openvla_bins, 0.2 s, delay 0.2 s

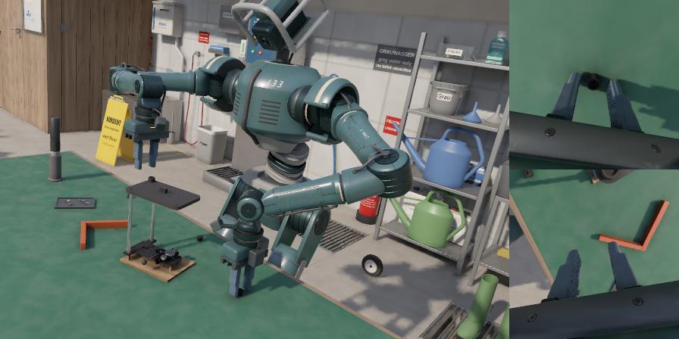R -298 -16 1173, -13 95 29, -67 13 -73, 34. L -33 277 1012, -13 95 29, 67 -13 73, 33. Base. Camera 1348, 13 -95 -30

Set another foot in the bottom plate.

113 133 163 128 128 128 79 128 129 128 128 128 128 66 128 128 128
